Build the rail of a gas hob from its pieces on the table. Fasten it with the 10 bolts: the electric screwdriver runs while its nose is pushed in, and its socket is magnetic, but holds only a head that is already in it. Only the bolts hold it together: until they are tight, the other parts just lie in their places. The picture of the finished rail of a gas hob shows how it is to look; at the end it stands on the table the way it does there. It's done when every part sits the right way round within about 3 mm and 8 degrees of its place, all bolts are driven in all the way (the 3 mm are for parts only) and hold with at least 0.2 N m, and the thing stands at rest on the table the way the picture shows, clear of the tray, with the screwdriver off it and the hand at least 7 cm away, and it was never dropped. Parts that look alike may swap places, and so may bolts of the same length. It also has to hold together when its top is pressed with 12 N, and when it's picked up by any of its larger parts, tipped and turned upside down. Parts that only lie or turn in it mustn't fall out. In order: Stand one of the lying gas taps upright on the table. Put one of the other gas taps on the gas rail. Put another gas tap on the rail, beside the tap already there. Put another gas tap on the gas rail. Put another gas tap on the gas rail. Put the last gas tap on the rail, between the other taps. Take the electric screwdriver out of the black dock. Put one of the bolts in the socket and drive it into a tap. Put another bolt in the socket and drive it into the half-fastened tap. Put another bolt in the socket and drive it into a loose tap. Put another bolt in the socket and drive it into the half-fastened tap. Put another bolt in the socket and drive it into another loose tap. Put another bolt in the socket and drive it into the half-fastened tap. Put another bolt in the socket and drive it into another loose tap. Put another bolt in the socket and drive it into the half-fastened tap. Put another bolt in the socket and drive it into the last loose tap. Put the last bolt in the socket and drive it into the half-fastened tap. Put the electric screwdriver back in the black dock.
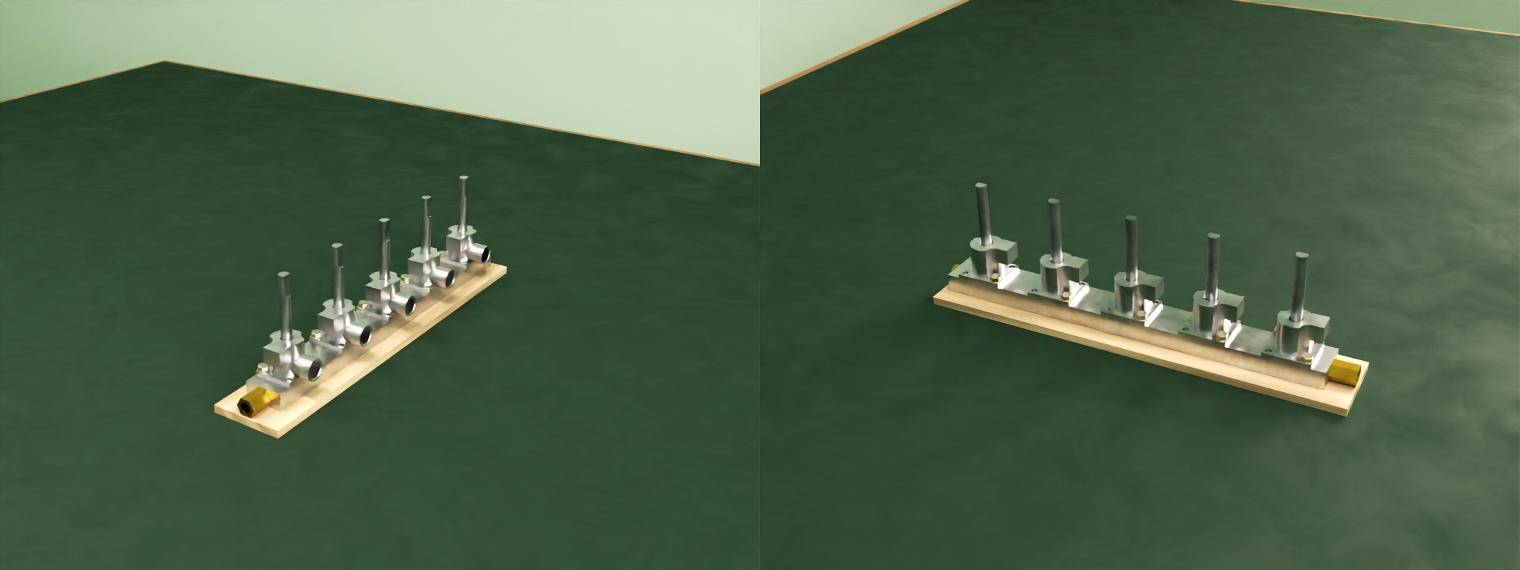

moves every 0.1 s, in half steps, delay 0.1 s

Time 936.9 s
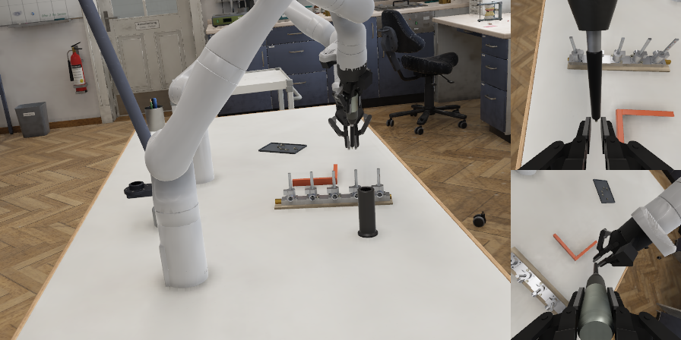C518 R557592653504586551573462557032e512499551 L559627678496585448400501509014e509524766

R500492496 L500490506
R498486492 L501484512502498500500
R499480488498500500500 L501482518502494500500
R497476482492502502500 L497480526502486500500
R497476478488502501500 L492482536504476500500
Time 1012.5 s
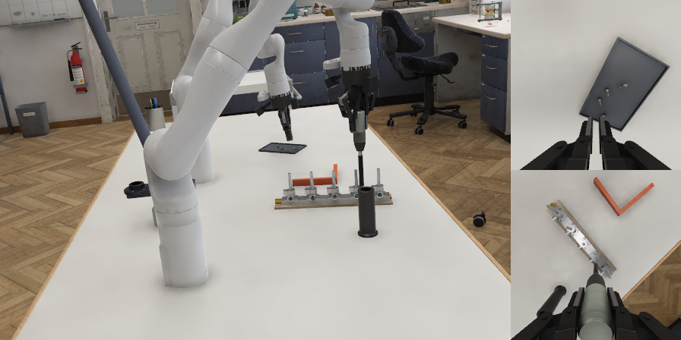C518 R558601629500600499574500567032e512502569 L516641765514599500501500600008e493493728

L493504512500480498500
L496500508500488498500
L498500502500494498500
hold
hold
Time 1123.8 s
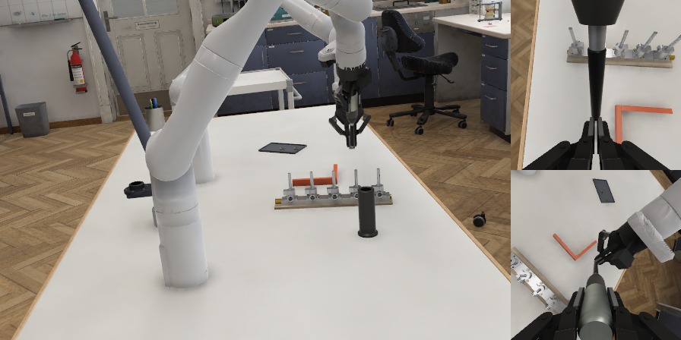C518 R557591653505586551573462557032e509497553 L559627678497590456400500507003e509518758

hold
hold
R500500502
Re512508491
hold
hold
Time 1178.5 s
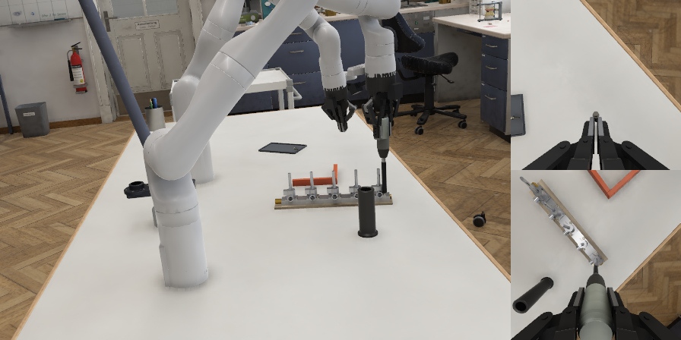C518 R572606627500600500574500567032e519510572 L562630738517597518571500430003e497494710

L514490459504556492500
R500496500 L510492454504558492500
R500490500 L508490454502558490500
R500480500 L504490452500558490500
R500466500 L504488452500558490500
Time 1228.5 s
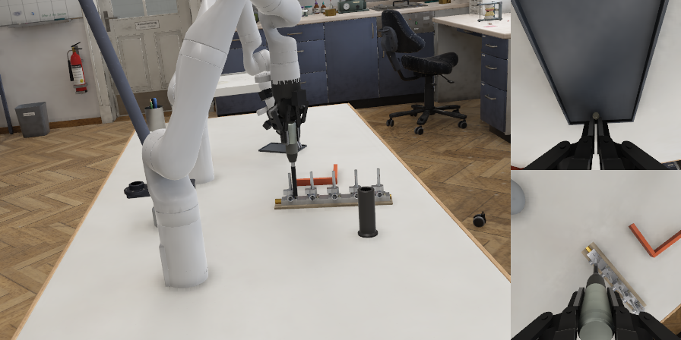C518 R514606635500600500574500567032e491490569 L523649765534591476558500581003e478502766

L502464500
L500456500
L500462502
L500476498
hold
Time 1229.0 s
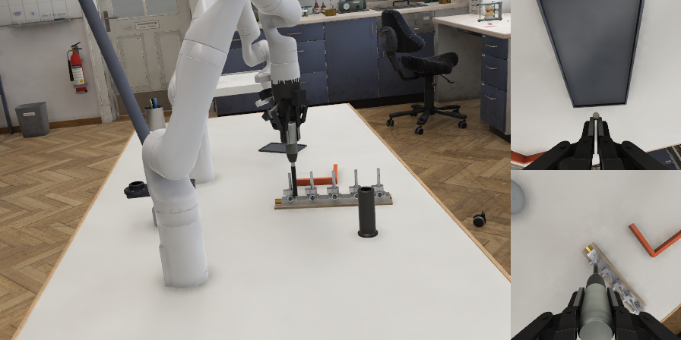C518 R514606635500600500574500567032e491490569 L523641765534591477558499581003e476496758

hold
L500500500
hold
L500500500e521500483
hold
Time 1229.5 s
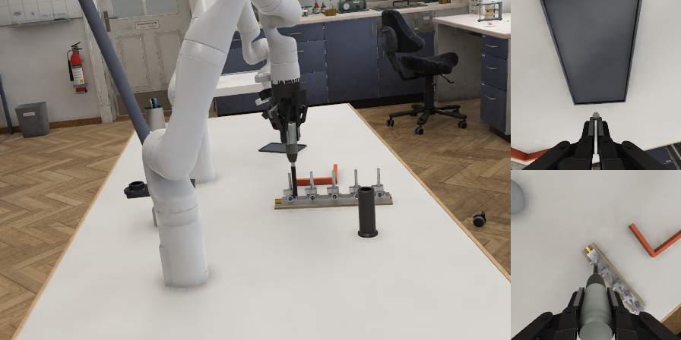C518 R514606635500600500574500567032e491490569 L523640765534591476558499581003e478496757

hold
R500498500
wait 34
R500502500
R500506500
R500512500
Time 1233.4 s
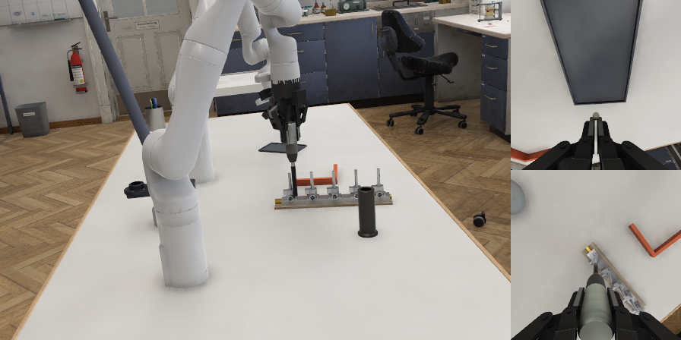C518 R514606635500600500574500567032e492490569 L523640765534591476558499581003e479496756

R500512500
R500516500
hold
hold
R500510498
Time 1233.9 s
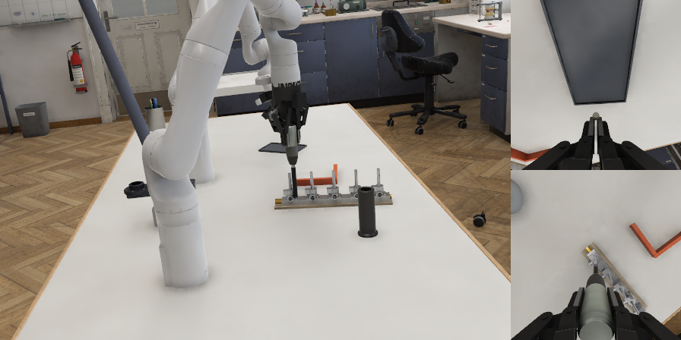C518 R514608636500600499574500567032e492490570 L523640765534591476558499581003e479496756

R500512498
hold
R500512500
R500514500
hold
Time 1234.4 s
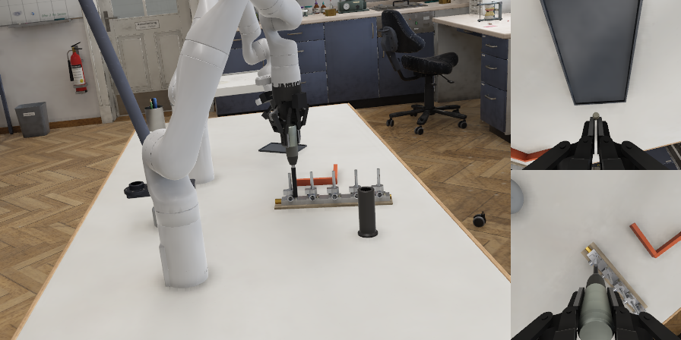C518 R514608636500600499574500567032e493491570 L523640765534591476558499581003e479496756

hold
hold
hold
hold
hold
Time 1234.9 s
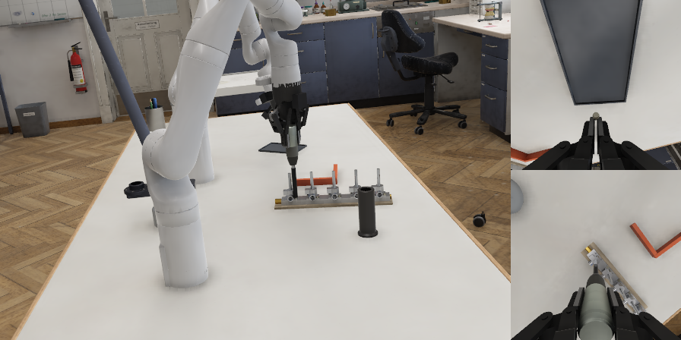C518 R514608636500600499574501567032e493491570 L523640765534591476558499581003e479496756

hold
R500512498
hold
R500512498
hold
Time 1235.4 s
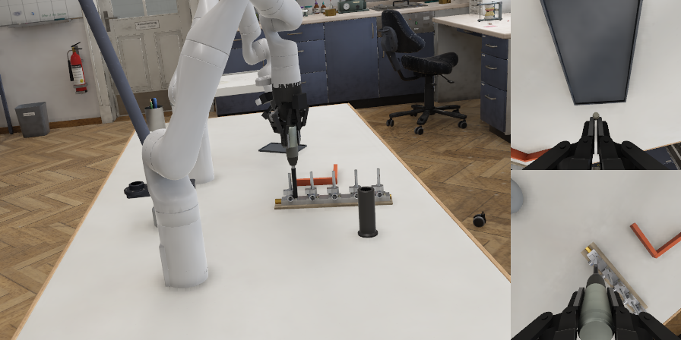C518 R514608636500600499574501567032e493491570 L523640765534591476558499581003e479496756

R498514500
hold
R500512498
R500512498
hold
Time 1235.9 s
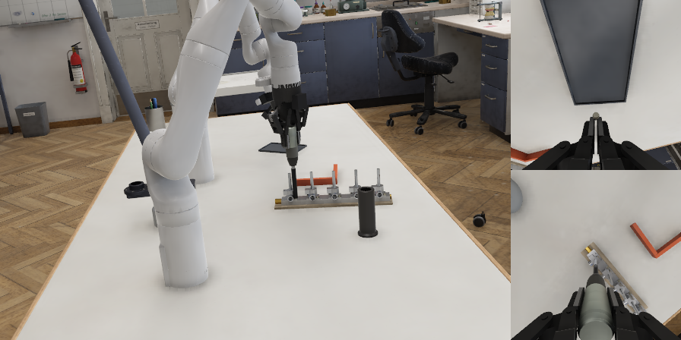C518 R514609636500600499574500567032e493491570 L523640765534591476558499581003e479496756

hold
R500512498
R500512498
hold
hold
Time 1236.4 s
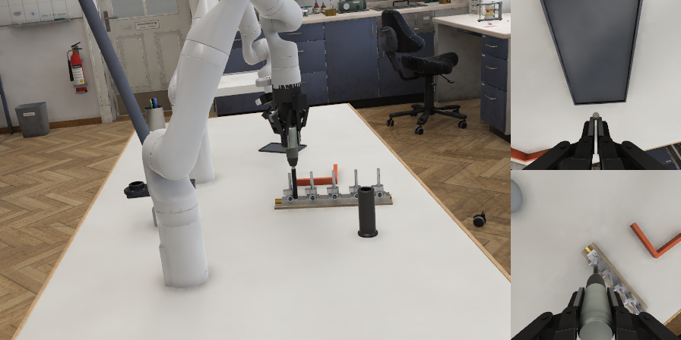C518 R514609636500600499574500567032e493491570 L523640765534591476558499581003e479496756

R500512498
hold
hold
hold
hold
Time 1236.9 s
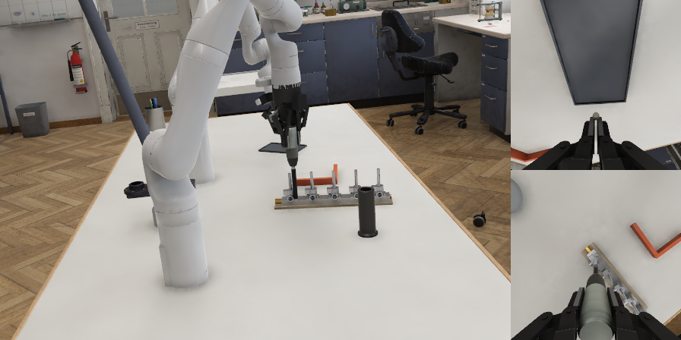C518 R514609635500600499574500567032e493491570 L523640765534591476558499581003e479496756

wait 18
R500510500
R500494500
R500476498
R498478498
hold
R500496500
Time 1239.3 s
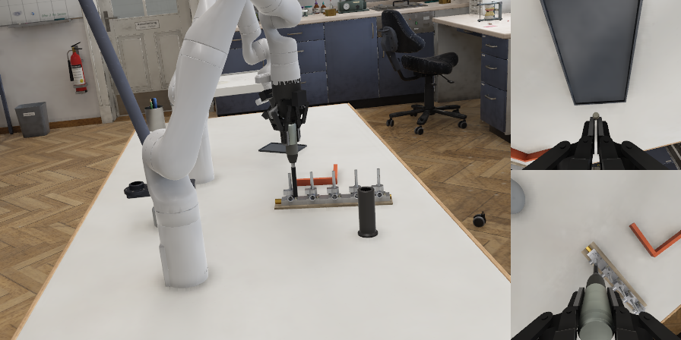C518 R514606635501600500574500567032e491490569 L523640765534591476558499581003e479496756

hold
hold
hold
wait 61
L500500498500504502500
L502500492502512502500
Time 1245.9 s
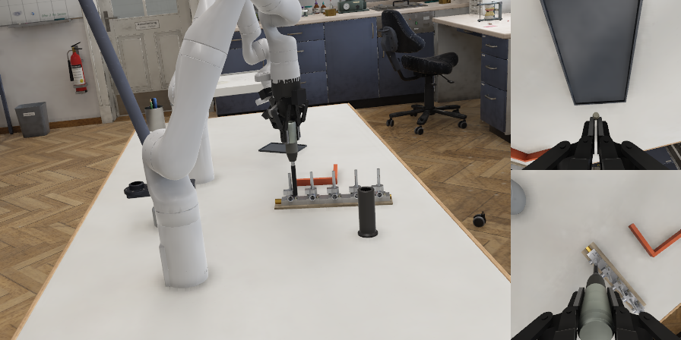C518 R514606635500600500574500567032e491490569 L523640765534591476558500581003e479496756

L507498484504520502500
L509498476504528504500
L511494471506538506500
L514494465506548506500
L516494459508554506500
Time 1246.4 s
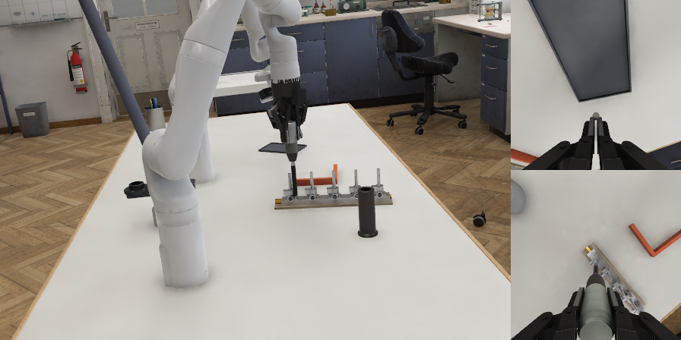C518 R514605635500600500574500567032e491490569 L525639759524593472577499564003e484496751

L516494457510558506500
L516494455512560505500
L518492457512560503500
L518494455510558502500
L518494457512558503500
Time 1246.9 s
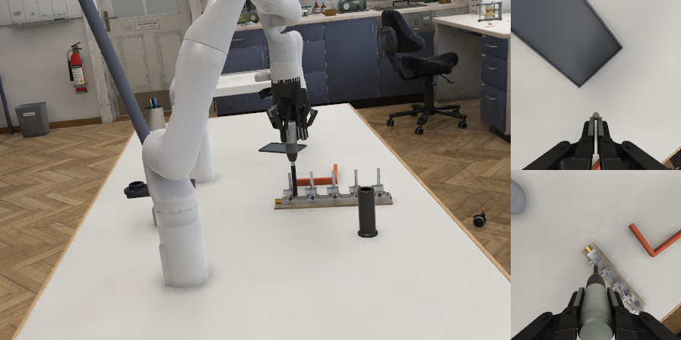C518 R514606635500600500574500567032e491490569 L530637748505596473599499515003e491495740

L516494457512558501500
L516492459512558499500
L518492461510560496500
L518494459510560496500
L520494459510558494500
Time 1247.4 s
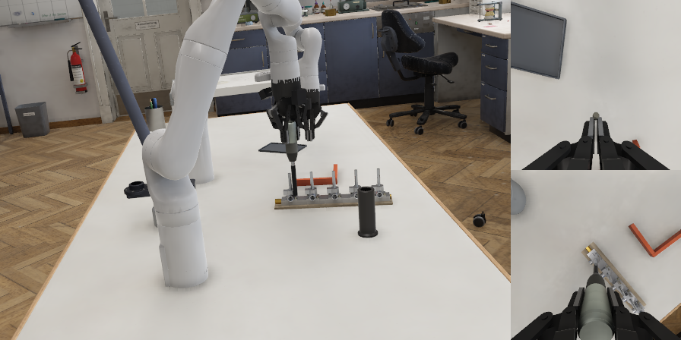C518 R514606635500600500574500567032e491490569 L534636737494599484592499461003e495495730

L518494457510558494500
L518492457508558492500
L518492457508558492500
L518494457506558490500
L516494457506558490500
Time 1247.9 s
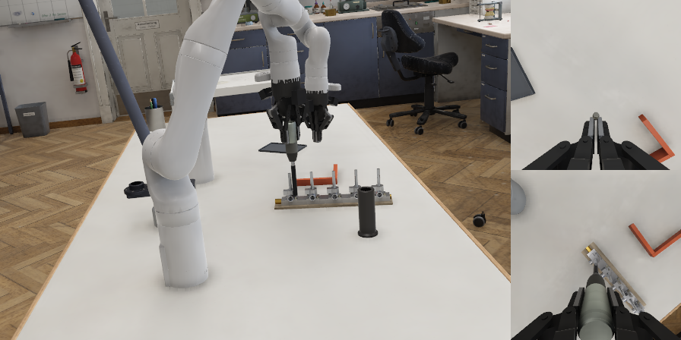C518 R514606635500600500574500567032e491490569 L539634726495600495559499419003e494493722

R500494500 L516494459505558488500
R500486500 L518492459505558488500
R500472502 L518492459502558490500
R500462504 L520490457500560490500
R500448502 L518492457499560488500
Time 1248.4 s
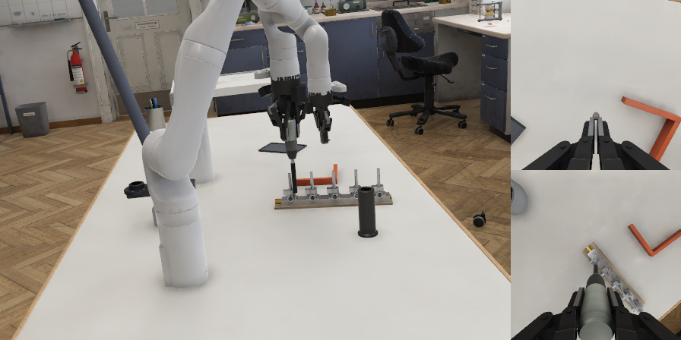C518 R514602636500600500574500567032e490489568 L544632715503600500509499400003e491491720

R502436502 L518494459499558488500
R504428502 L518494459497558488500
R508430502502500500500 L520492459494558490500
R522438503508500500500 L518494455494558490500
R538452506514502501500 L518496453494558490500
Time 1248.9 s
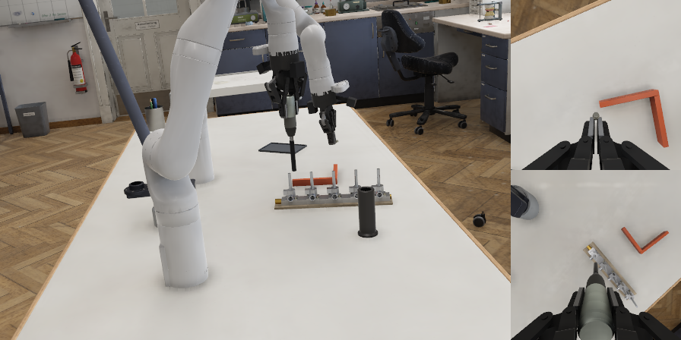C518 R515585636501600501574499567032e485486563 L549630703512599493455499410003e491491724

R554468511518502499500 L518496453492558492500
R565482519522502497500 L520494455490558494500e519522555
R581496524528502497500 L520492455490558494500
R591508526532502500500 L520492455488558493500
R595514526534500498500 L518492457488558495500
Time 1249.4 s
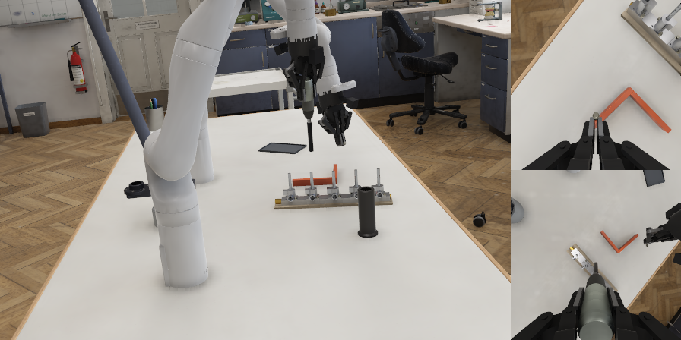C518 R532580641502598521575484564032e491487557 L554628691512597480416500446003e495497736

R591518526534500496500 L516494461488558497500
R581520524530500495500 L516496459490554498500
R569522525526498497500 L514498463490548500500
R553520525520498497500 L509498468492538502500
R539518520514500497500 L507500478494530502500
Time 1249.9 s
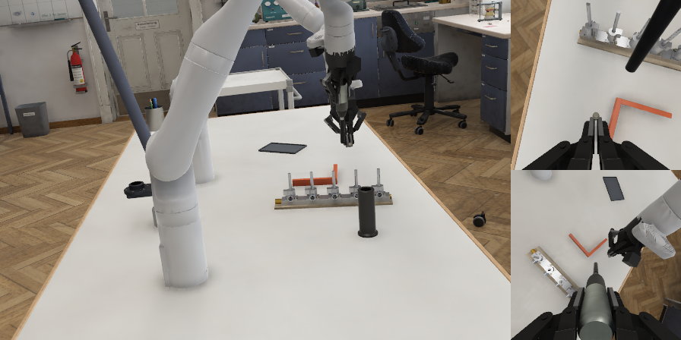C518 R553585647504589546574467559032e504494551 L558627681502594467400499492003e505508747

R523518519510500498500 L507500484496520500500
R513518515 L505500488498512500500
R504512510
R500504508
hold
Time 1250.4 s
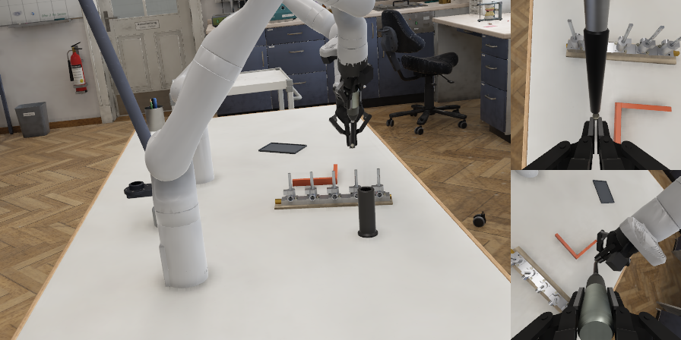C518 R557589651504586551573463557032e508497551 L559627677497594465400499506003e509511748

L500498500
hold
hold
hold
hold
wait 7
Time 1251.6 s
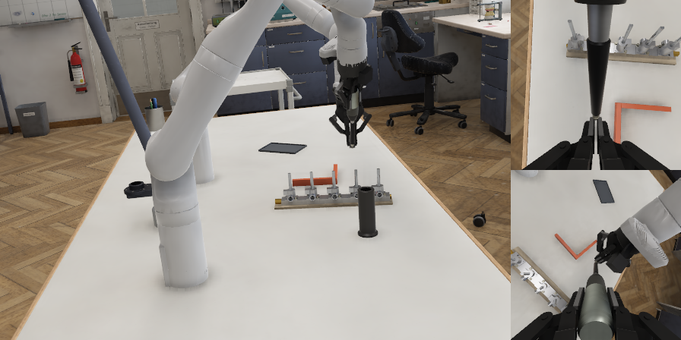C518 R557589651504586551573463557032e508497551 L559626678497594465400499506003e508511747

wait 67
R500502502
R500504506
R500506506
R502504506
R500502504
R498502504
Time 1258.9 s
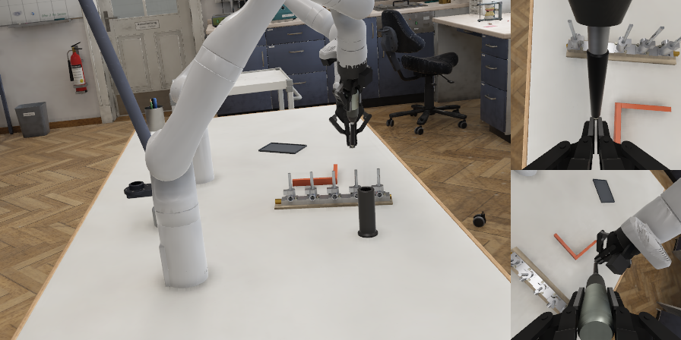C518 R558591653504586551574463557032e509497552 L559626678497594465400499506003e509511747

L500500500
R498502500
R498502498
R502502498
R504500500500500500500
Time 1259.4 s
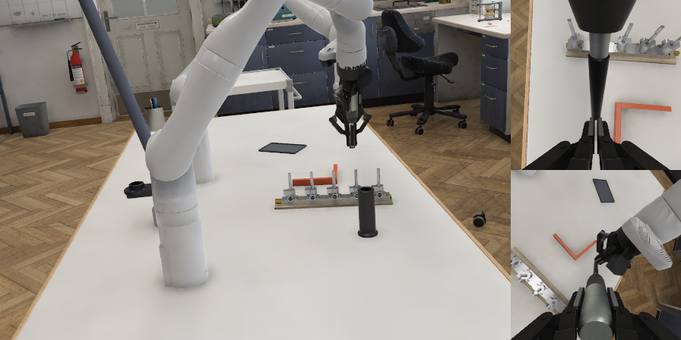C518 R557591653505586551573462557032e509497552 L559627678497594465400499506003e509511748

R504500504
R500498504
R496500504
hold
R500502500
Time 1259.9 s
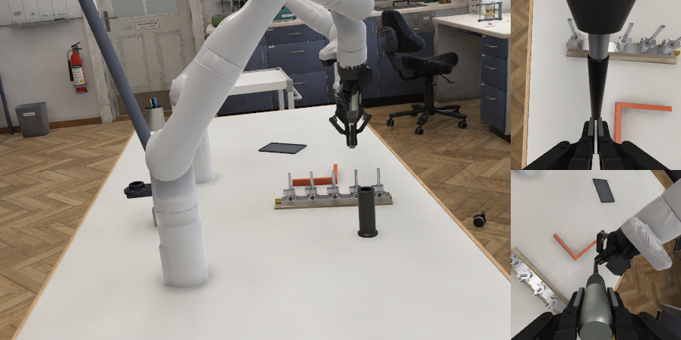C518 R557591653505586551573463557032e509497553 L559627678497594465400499506003e509511748

hold
R502502500
hold
hold
hold
Re513508489
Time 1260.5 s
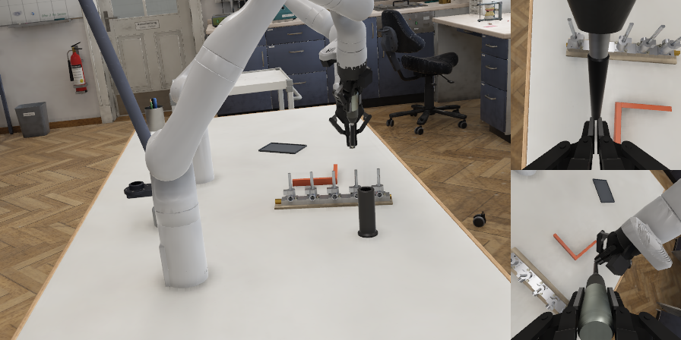C518 R557591653504586551573463557032e509498552 L559627678497594465400499506003e509511747

hold
hold
hold
hold
hold
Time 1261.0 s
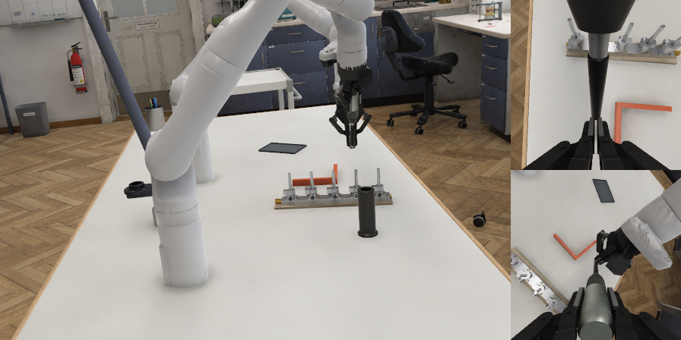C518 R557591653504586551573463557032e511499551 L559627678497594465400499506003e509511747

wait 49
R500504504
R500506506
R502510506
R502510506
R502510506
hold
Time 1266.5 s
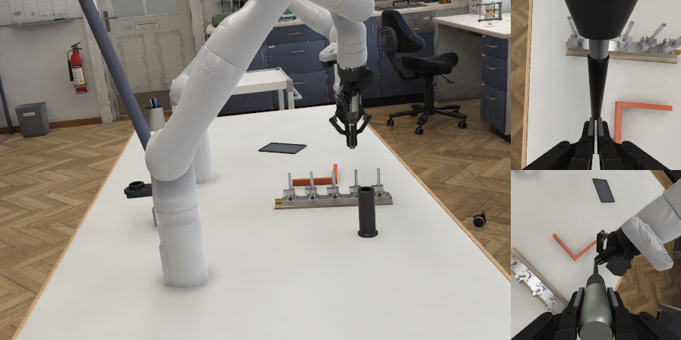C518 R558592654504586551573463557032e512499551 L559627678497594466400499505003e509511747

hold
hold
R500500502
R500498498
R500496498
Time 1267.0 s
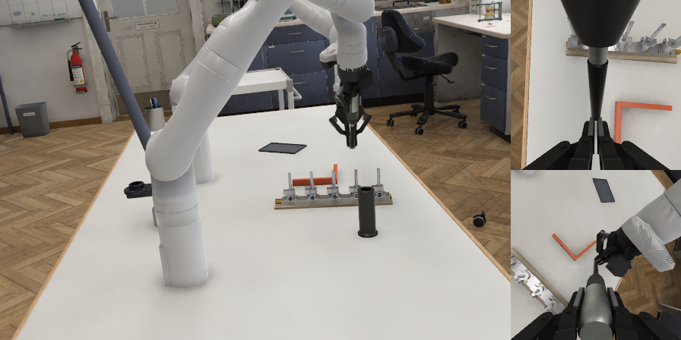C518 R558592654504586551573463557032e512499551 L559627678497594466400499506002e509511747

hold
R500500502
hold
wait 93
L500498498498502500514
L500498498498502500508
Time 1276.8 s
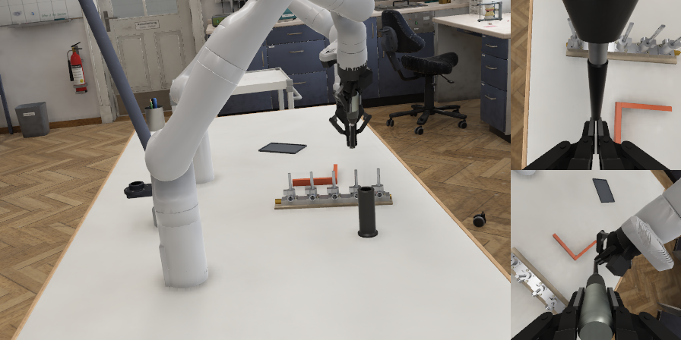C518 R558592653504586551574463557032e511499551 L559627678497594465400499506002e509511748

hold
hold
hold
hold
hold
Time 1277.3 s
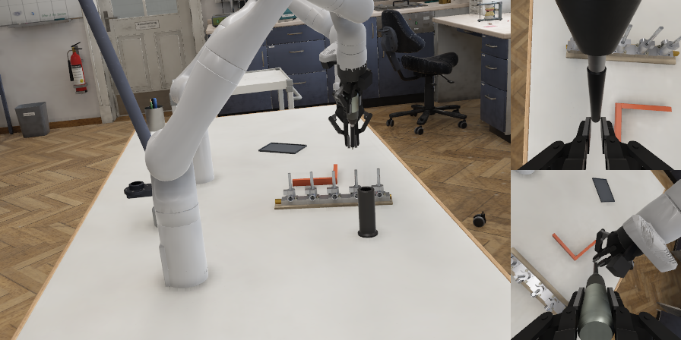C518 R558592654505586551573463557032e512499551 L559626677497594465400499507014e509511748

hold
L500500502
R498492496 L498494502
R496488494 L498488506
R492482490 L497478512
R485480487496500502500 L497472524502498500500
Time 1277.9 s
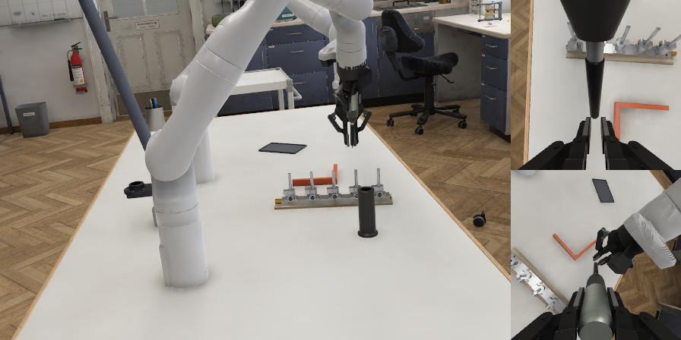C518 R557590652505586551573463557032e510498550 L559624679497593465400499506014e507510749

R473474483492500502500 L488462537504500500500
R459470482488500501500 L478460551506500500500
R441472481482502501500 L469460567508500500500
R425476482476502503500 L462460576510500500500
R409484484472502503500 L458466586510500498500
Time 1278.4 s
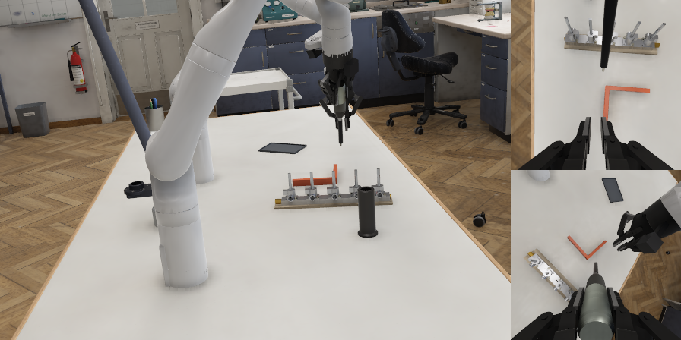C518 R544584648503592539575472560032e499491553 L553614694498596471400499506014e493501752

R403490483470500503500 L456470586512500499500
R399492485470500503500 L456474586512500501500e435472513
R403492485470500503500 L458474580510500500500
R410496488472498503500 L463480568508500500500
R423504486474498503500 L472482551508500500500
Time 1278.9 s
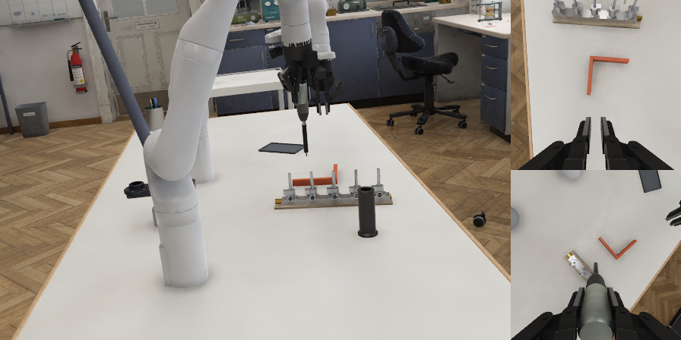C518 R519581644502599513575490565032e487486562 L541607715499598479400500506014e475494755

R436522491478498503500 L480490533
R448538496484498501500 L489492522504500500500
R468552498490498502500
R484556499494498502500 L500498504
R496554500
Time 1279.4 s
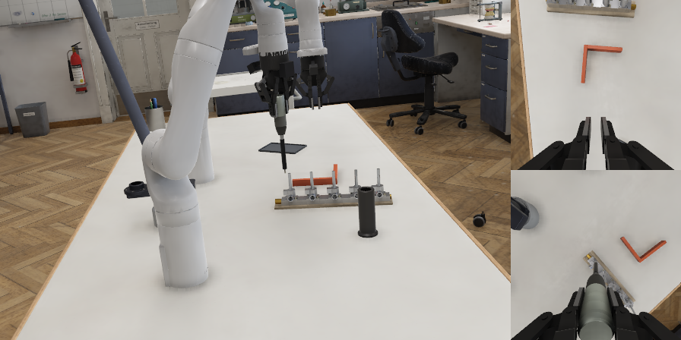C518 R508592642501600500574500567032e488488570 L538605720499598482400500506014e471492754

R496548500 L500500500
R500534500
R500524498
R502512500
R502506500
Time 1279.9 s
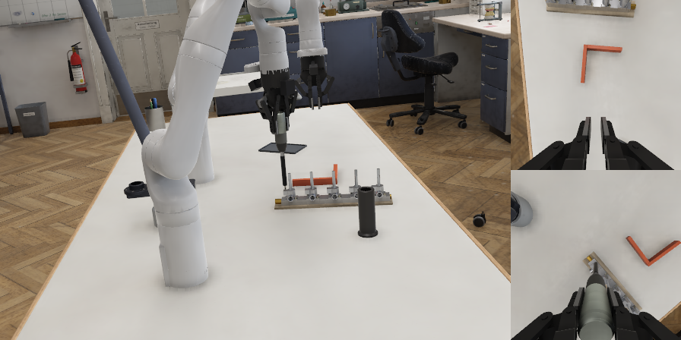C518 R507601642500600499574500567032e490490572 L538605720499598482400500506014e471492754

hold
hold
hold
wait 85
R502502498
R502504496
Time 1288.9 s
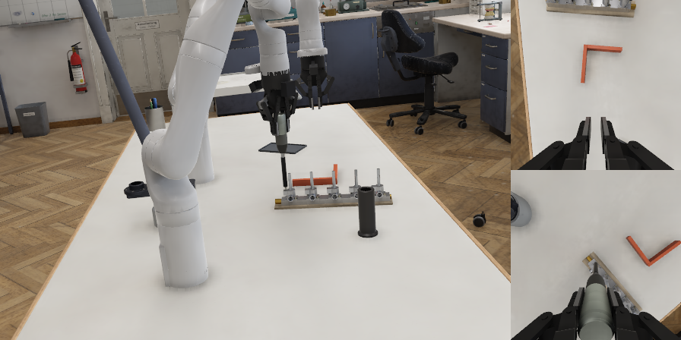C518 R508601642500600500574500568032e491490572 L538605720499598482400500506014e471492754

R502508496
R502508498
R500508500
R500508500
R500506500
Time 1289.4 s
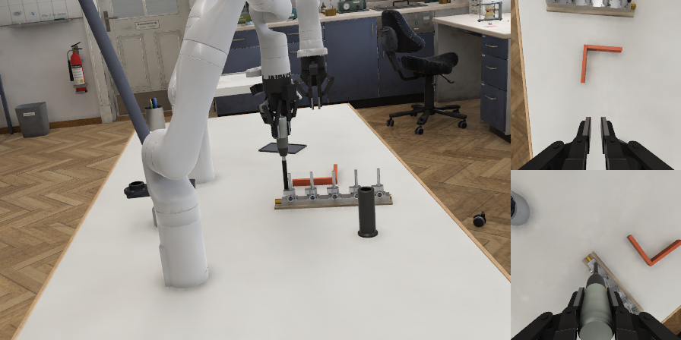C518 R508604642500600500574500567032e491491572 L538605720499598482400500506014e471492754

R500504500
R500502500
R500502500
R500502500
R500502500
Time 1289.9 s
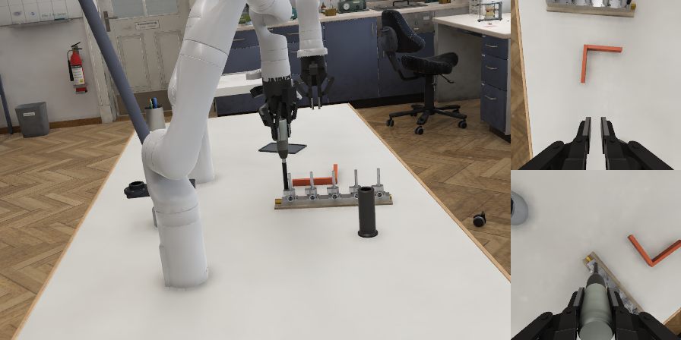C518 R508605642500600500574500567032e492491573 L538605720499598482400500506014e471492754

hold
R500502500
R500502500
R500502500
R500500500
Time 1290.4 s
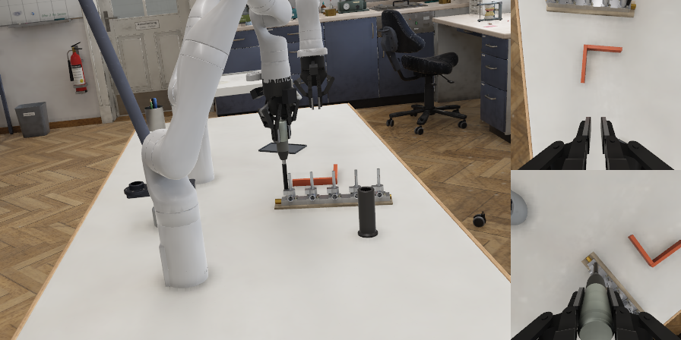C518 R508606642500600500574500567032e492491573 L538605720499598482400500506014e471492754

hold
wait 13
R500500500
R500506500
R500508500
R500510500
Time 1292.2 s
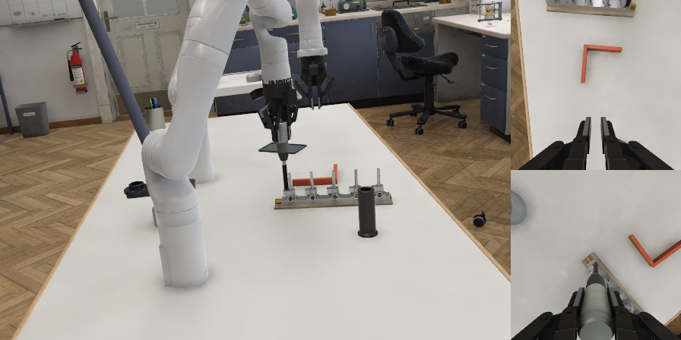C518 R508607642500600499574500567032e492491573 L538605720499598482400500506014e471492754

R500510500
R500512500
hold
hold
R500510498
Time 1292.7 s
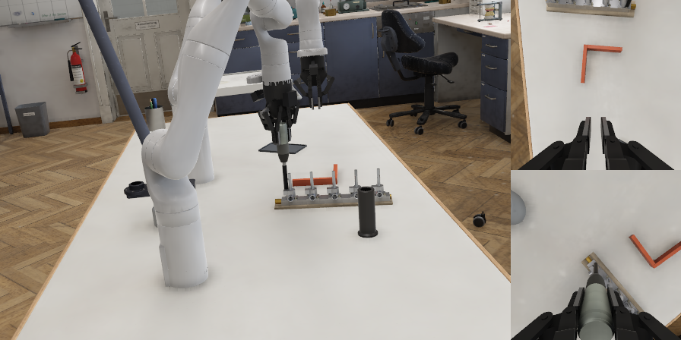C518 R508608642500600499574500567032e493492574 L538605720499598482400500506014e471492754

hold
hold
R500510500
hold
hold
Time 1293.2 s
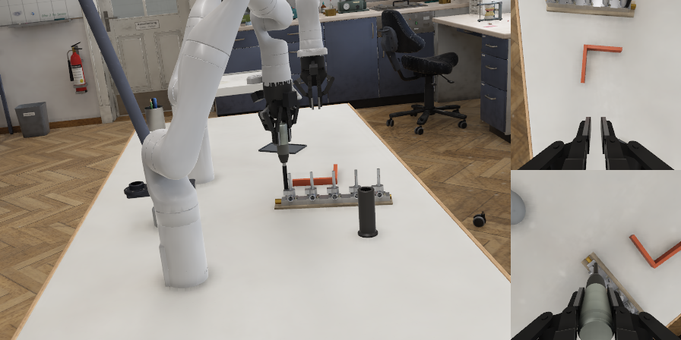C518 R508608642500600499574501567032e493492574 L538605720499598482400500506014e471492754

R500510498
hold
hold
hold
R500510500
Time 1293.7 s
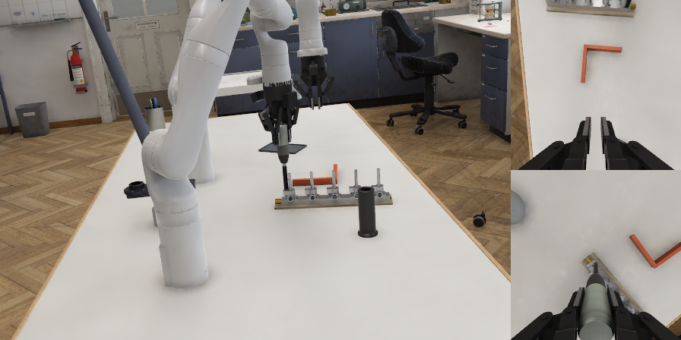C518 R508608642500600499574500567032e493492574 L538605720499598482400500506014e471492754

hold
hold
R500510498
hold
R500510498
